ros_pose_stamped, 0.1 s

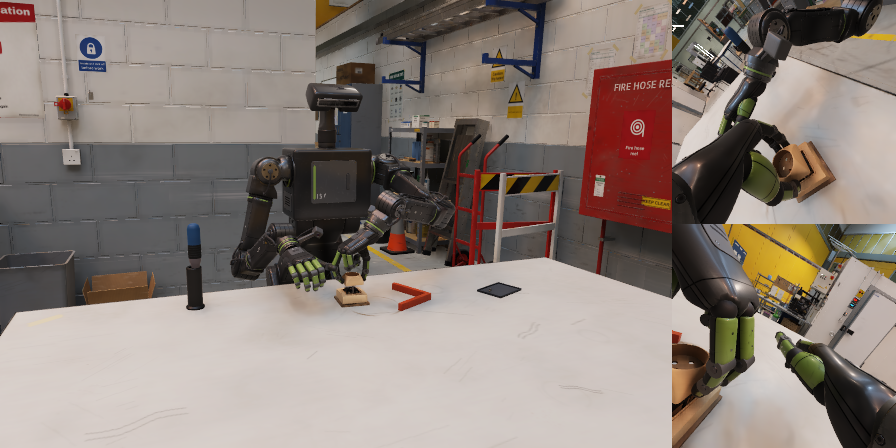R 522 -200 55, 46 19 -86, 88 -4 46, 0, tips 65 96 80, 23 81 105, 5 84 111, -14 79 106, -31 68 91. L 473 -83 70, 5 1 -100, 13 99 1, 46, tips 15 -16 124, 24 -78 125, 7 -77 125, -10 -42 58, -21 -41 53. Base. Camera 1666 -576 468, -92 34 -19, 35 94 1
right_pose: {position: {x: 0.5218, y: -0.2004, z: 0.0547}, orientation: {x: 0.681, y: 0.684, z: 0.240, w: 0.100}}
right_gripper: {position: 0.0000}
right_thumb: {thumb_x: 0.0647, thumb_y: 0.0956, thumb_z: 0.0796}
right_index: {index_x: 0.0233, index_y: 0.0807, index_z: 0.1051}
right_middle: {middle_x: 0.0053, middle_y: 0.0843, middle_z: 0.1107}
right_ring: {ring_x: -0.0135, ring_y: 0.0788, ring_z: 0.1060}
right_little: {little_x: -0.0315, little_y: 0.0684, little_z: 0.0912}
left_pose: {position: {x: 0.4730, y: -0.0829, z: 0.0699}, orientation: {x: 0.063, y: 0.998, z: 0.006, w: 0.024}}
left_gripper: {position: 0.0463}
left_thumb: {thumb_x: 0.0152, thumb_y: -0.0160, thumb_z: 0.1244}
left_index: {index_x: 0.0237, index_y: -0.0778, index_z: 0.1252}
left_middle: {middle_x: 0.0067, middle_y: -0.0768, middle_z: 0.1253}
left_ring: {ring_x: -0.0098, ring_y: -0.0423, ring_z: 0.0580}
left_little: {little_x: -0.0212, little_y: -0.0406, little_z: 0.0529}
base: {forward: 0.0000, left: 0.0000, turn_left: 0.000}

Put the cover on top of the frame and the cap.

right_pose: {position: {x: 0.5218, y: -0.2006, z: 0.0547}, orientation: {x: 0.681, y: 0.685, z: 0.240, w: 0.100}}
right_thumb: {thumb_x: 0.0647, thumb_y: 0.0956, thumb_z: 0.0795}
right_index: {index_x: 0.0236, index_y: 0.0811, index_z: 0.1051}
right_middle: {middle_x: 0.0053, middle_y: 0.0844, middle_z: 0.1108}
right_ring: {ring_x: -0.0135, ring_y: 0.0786, ring_z: 0.1059}
right_little: {little_x: -0.0315, little_y: 0.0684, little_z: 0.0913}
left_pose: {position: {x: 0.4718, y: -0.0830, z: 0.0677}, orientation: {x: 0.063, y: 0.998, z: 0.006, w: 0.024}}
left_gripper: {position: 0.0314}
left_thumb: {thumb_x: 0.0154, thumb_y: -0.0217, thumb_z: 0.1238}
left_index: {index_x: 0.0235, index_y: -0.0751, index_z: 0.1245}
left_middle: {middle_x: 0.0065, middle_y: -0.0737, middle_z: 0.1249}
left_ring: {ring_x: -0.0100, ring_y: -0.0417, ring_z: 0.0584}
left_little: {little_x: -0.0209, little_y: -0.0406, little_z: 0.0530}
